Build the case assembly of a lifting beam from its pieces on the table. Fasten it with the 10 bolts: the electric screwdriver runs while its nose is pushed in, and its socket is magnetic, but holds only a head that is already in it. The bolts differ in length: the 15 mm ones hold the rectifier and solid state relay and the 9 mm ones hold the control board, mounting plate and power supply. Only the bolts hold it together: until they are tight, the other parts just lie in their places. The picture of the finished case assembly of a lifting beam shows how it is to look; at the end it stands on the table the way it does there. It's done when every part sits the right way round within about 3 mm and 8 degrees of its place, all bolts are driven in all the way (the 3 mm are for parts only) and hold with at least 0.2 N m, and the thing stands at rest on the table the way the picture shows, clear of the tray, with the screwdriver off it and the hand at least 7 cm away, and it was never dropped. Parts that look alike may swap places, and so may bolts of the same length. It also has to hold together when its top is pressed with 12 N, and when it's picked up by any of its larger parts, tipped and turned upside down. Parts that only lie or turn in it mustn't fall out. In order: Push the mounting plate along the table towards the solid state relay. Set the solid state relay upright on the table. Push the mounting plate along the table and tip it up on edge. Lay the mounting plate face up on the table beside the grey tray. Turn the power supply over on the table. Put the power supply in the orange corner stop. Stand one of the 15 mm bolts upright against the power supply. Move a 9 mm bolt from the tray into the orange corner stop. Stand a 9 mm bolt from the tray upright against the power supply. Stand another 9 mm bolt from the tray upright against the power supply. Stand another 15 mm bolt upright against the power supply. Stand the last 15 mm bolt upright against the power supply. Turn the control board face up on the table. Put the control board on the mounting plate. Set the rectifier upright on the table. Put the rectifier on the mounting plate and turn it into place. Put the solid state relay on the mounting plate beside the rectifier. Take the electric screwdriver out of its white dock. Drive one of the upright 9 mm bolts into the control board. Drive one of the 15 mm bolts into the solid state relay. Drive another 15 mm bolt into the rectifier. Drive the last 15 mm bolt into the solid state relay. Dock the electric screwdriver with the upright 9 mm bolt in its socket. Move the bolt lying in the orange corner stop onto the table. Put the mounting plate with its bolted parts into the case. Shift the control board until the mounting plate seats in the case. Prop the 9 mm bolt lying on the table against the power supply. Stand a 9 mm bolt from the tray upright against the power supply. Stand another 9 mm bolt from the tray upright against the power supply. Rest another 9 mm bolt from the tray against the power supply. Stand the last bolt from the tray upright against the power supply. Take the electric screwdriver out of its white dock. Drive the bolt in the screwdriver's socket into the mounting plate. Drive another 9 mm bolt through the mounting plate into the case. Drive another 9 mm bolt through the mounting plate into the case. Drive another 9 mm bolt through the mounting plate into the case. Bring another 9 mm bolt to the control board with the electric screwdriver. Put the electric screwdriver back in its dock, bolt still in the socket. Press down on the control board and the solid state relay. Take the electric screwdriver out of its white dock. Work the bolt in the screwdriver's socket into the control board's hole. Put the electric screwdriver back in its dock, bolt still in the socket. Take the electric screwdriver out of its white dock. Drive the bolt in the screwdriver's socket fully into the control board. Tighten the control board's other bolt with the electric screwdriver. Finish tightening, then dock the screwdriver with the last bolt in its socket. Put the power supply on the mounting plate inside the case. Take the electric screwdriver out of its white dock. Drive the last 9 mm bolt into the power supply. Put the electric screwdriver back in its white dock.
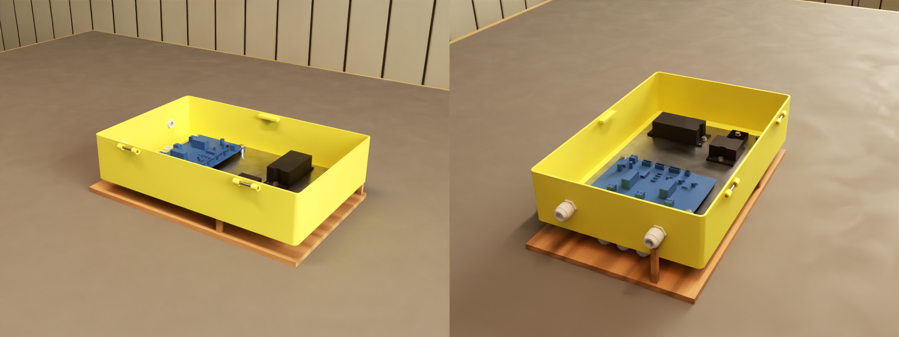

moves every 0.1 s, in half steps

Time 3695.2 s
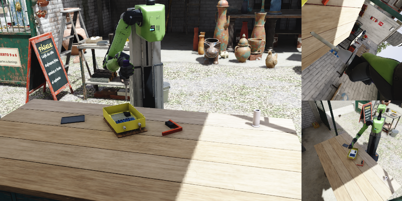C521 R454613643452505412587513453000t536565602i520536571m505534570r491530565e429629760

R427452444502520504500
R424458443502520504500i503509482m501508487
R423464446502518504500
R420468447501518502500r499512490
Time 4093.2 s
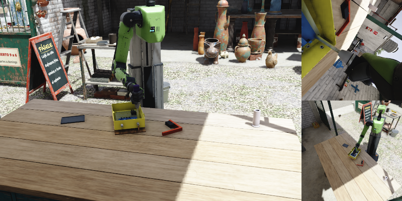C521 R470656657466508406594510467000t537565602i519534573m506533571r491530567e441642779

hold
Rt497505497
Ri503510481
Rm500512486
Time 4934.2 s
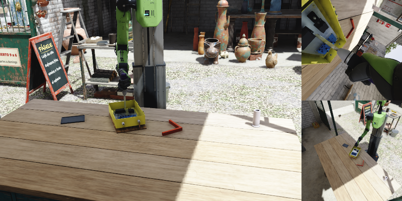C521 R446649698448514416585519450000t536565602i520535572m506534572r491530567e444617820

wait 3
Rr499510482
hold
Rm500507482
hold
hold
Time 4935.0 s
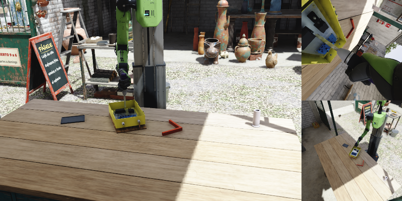C521 R446649698448514416585519450000t536565602i520535572m506534571r491530567e444617820

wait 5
Rt498509495
Rm499507483
hold
hold
hold
hold
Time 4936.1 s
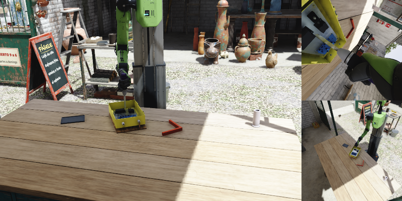C521 R446649698448514416585519450000t536564603i520535572m505534571r491530567e444617820

hold
Rm500507483
hold
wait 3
Rt498510493
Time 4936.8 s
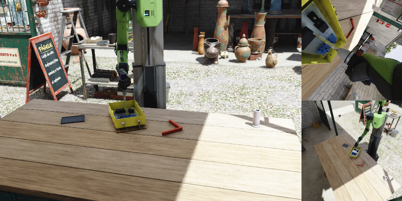C521 R446649698448514416585519450000t536564603i520535572m505534571r491530567e444617820

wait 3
Rm501507483
hold
Rt497509494
hold
R501490502
R501480502t497509495
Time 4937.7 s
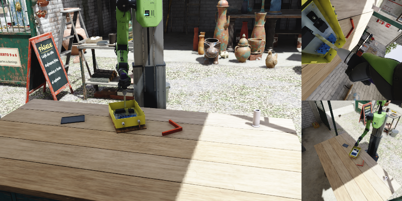C521 R446648698448514416585519450000t536565602i520535572m506534572r491530567e444617820

R501466502
R499456503m500507482
R490440502
R475430503500498500500
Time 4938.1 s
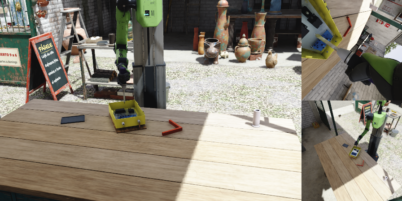C521 R445638698448514416585519451000t536564603i520535572m506534571r491530567e442616822

R450430502
R428438501500496500500
R413448499498492501500
R412458497498490501500
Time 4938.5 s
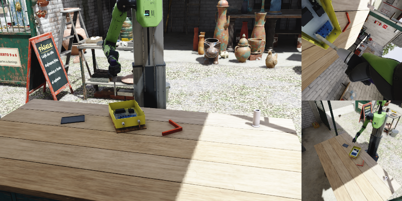C521 R430626698451513414587519454000t536564603i520535572m506534571r491530567e420610821

R420472496500490500500
R430480493502490499500m499507483
R444486493504492498500
R455492495504494498500
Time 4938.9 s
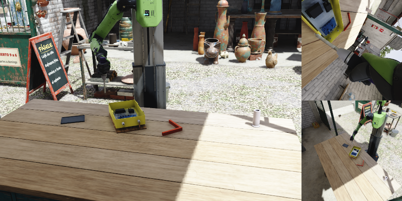C521 R416622696458514410590519461000t536564603i520535572m505534571r491530567e398597818

R472496498
hold
Ri502507481
hold
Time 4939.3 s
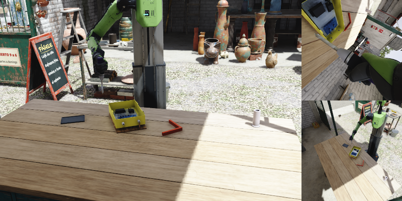C521 R414622696459514410590519461000t536564603i520535572m505534571r491530567e394593817

Rm500507483
hold
R501496502t498509494 B500500504
R505494502 B500500511
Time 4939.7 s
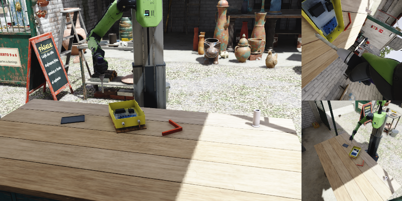C521 R414622696459514410590519461000t536564603i520535572m505534571r491530567e394593817

R514492502498498501500 B500500520
R523492502497498499500 B500500529
R528492502495498498500 B500500537
R527490505495498498500 B500500545
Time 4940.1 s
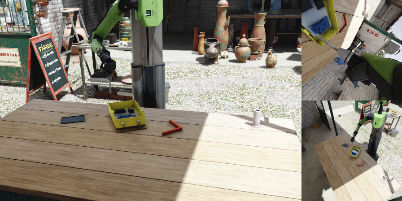C521 R431621689468511406594517470000t537565602i520535572m505534571r491530567e398596810

R525490506496498500500 B500500553
R523490507497498499500 B500500560
R520492506497498499500i501507481m500507483 B500500566
R519492507497498499500 B500500571
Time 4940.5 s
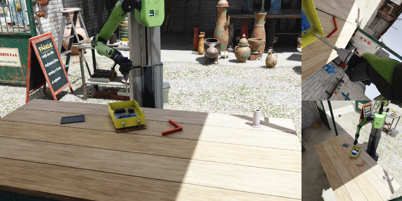C521 R461619682486507401598516487000t537565602i520535572m505534571r491530567e406599797

R516494506 B500500576
R514494507499500498500e511508508 B500500579
R510496506 B500500583
R508494507499500498500 B500500586
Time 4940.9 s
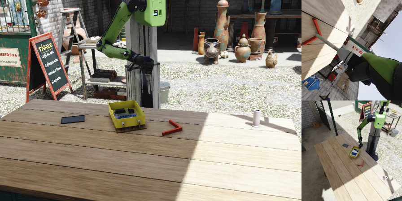C521 R498618680509506401598515510000t537565602i520535572m505534571r491530567e418601779

R508500507 B500500587
R505496506e504504505 B500500587
R502496504500500500500e505496506 B500500587
R498494501 B500500585
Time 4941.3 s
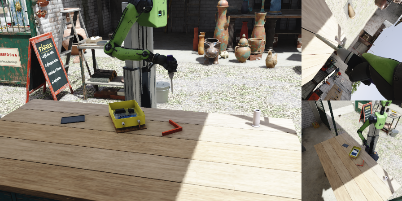C521 R536618686533504406593515534000t537565602i520535572m505534571r491530567e433604763

R496498502 B500500583
R495502503m501508483 B500500580
R495498498503498501500 B500500577
R492498493 B500500572
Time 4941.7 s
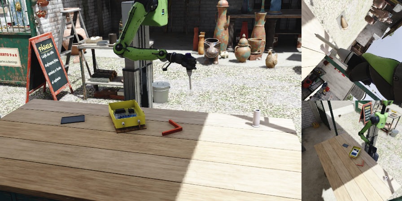C521 R566618698554505416583515554000t537565602i520535572m506534571r491530567e450602751

R491500491504500503500 B500500566
R490502489504500505500 B500500559
R490502487504500505500 B500500552
R489502485503500505500m500507483 B500500545
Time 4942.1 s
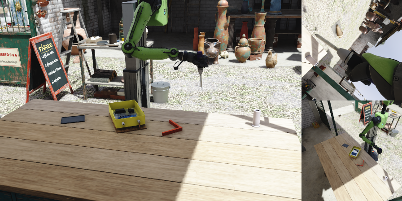C521 R586619709567508426572516567000t537565602i520535572m506534571r491530567e463600741

R490504483503500505500 B500500537
R489504481503500505500 B500500529
R491504480503500507500 B500500520
R490504478503502507500t497509495e497482479 B500500511
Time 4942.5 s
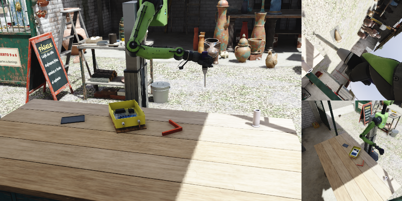C521 R593621713572511431567518573000t537565602i520535572m506534571r491530567e471597733

R491504476503502507500 B498500504
R490502478503502505500e498478487 B490500500
R490506485503502505500 B478500499
R490498494m500508483 B466500499
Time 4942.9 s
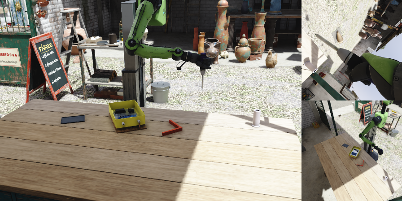C521 R588623709571514431567519572000t536565603i520535572m506534571r491530567e467594731

R487496502501500502500 B455500500
B445500500
B438500500
Rt497510494 B434500500
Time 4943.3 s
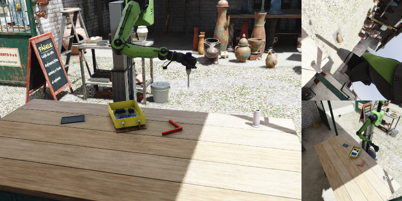C521 R564622715571514431567519572000t536565603i520535572m506534571r491530567e447594737

B432500500
Rm499507483 B432500499
B435500499
B440500500
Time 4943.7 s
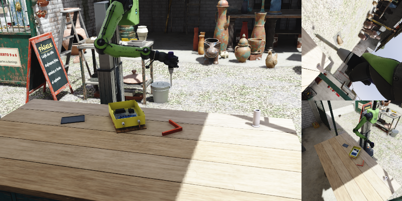C521 R537622723571514431567519572000t536565603i520535572m505534571r491530567e420594744

B447500500
Rt497510493 B457500500
B469500500
B481500500
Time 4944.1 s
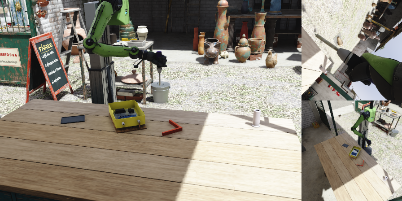C521 R521622727571514431567519572000t536565602i520535572m505534571r491530567e402594749

Rm500508483 B493500498
R502502495502500504500 B499500489
R497504484502502508500 B501500475
R485508469502504510500 B500500458
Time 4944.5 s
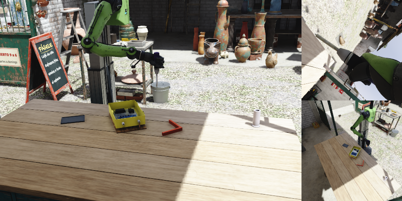C521 R515623721566516427570521568000t536565602i520535572m505534571r491530567e397593749

R475510461505506511500 B500500444
R471510458506508513500 B500500433
R475508465505508511500 B500500427
R483506477504506509500t498509494 B500500426
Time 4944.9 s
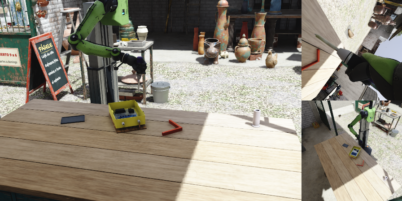C521 R483626698545523414583524550000t536565602i520535572m505534571r491530567e378587750

R490504489m501508483 B500500429
R498498501 B500500436
R508494512499498498500 B500500445
R518490520498494496500 B500500459
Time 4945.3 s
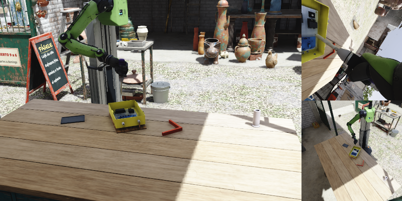C521 R456626690530522407591523535000t537565602i520535572m506534571r491530567e361586759

R528488527496494495500e508518516 B500500475
R534486530495494494500 B500500490
R536482534494492492500
R527488529495494494500m500508483e510520522
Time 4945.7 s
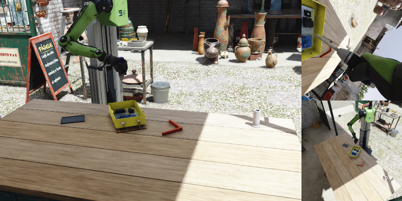C521 R458623695533516407591521535000t537565602i520535572m506534571r491530567e359592766

R516490519
R504492509499498498500
Rt497509495
R499498503
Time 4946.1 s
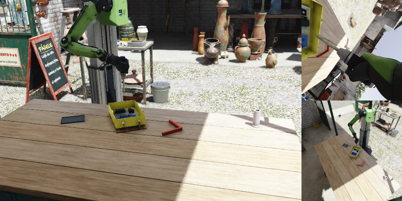C521 R459622696534514407591520536000t536565602i520535572m506534571r491530567e360593768

R498498501
hold
hold
R501498502
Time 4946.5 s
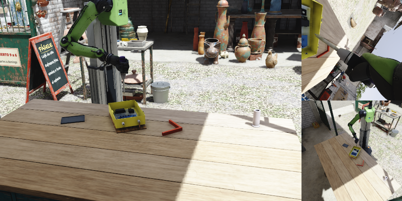C521 R459622696534514407591520536000t536565603i520535572m506534571r491530567e360593768

R503500501m499508483
R502506499
R500516500
R499534503e498532501
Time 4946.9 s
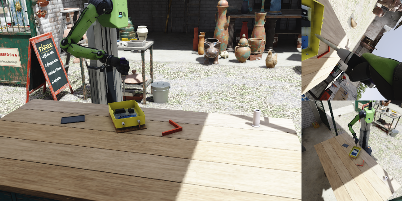C521 R460625696534514407591520536000t536565603i520535572m505534571r491530567e360596767

R499546503r499510483e498546501
R499558503t497509494e495560494
R500562500m500508483e494564492
R500564500e492566488
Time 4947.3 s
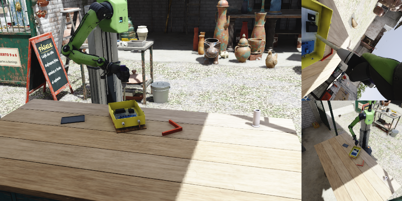C521 R459637696533514407592519535000t536565602i520535572m505534571r491530567e361607769

R501560502e490566485
R502552504e488560479
R501542502e484550476
R501526502e484536475
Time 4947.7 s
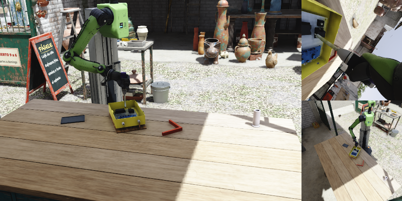C521 R459648696533513407592519535000t536565602i520535572m505534571r491530567e361618770

Rt498509494e487518477
R501500502m501508483
hold
hold
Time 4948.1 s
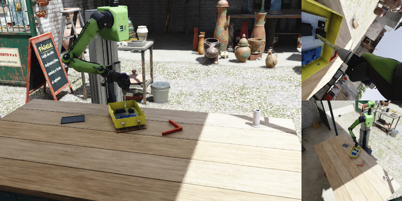C521 R460648696534514407591520536000t537565602i520535572m506534571r491530567e360621767

hold
hold
hold
R497498504503498501500m500508483
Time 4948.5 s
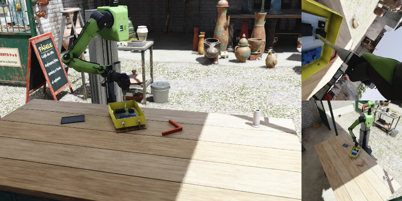C521 R460649696534514407591520536000t537565602i520535572m506534571r491530567e360621767

hold
R497496504501496502500
R497498504501496502500e492490493
R496498502
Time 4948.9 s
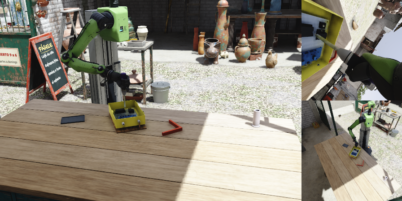C521 R459648697536514408590520538000t537565602i520535572m506534571r491530567e358620766

hold
hold
hold
hold
hold
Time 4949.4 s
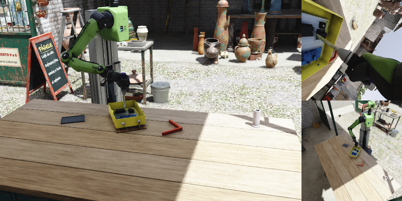C521 R459648697536514408590520538000t537565602i520535572m506534571r491530567e358619766

Rt497509495m499508483
R499498503
hold
Ri502507481
hold
hold
Rm500508483
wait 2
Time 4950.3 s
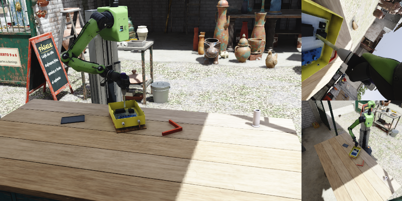C521 R459648697536514408590520538000t536565603i520535572m505534571r491530567e358619766

hold
Rt497510494
hold
Rt497510493
hold
Rm501508484
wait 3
Ri501507481
hold
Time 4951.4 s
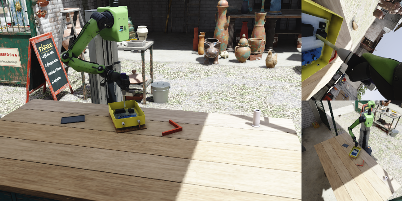C521 R459648697536514408590520538000t536565602i520535572m506534571r491530567e358619766

hold
Rm500508483
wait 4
Rt498509494
hold
Rm499508484
hold
hold
Rt497509495
Ri502507481
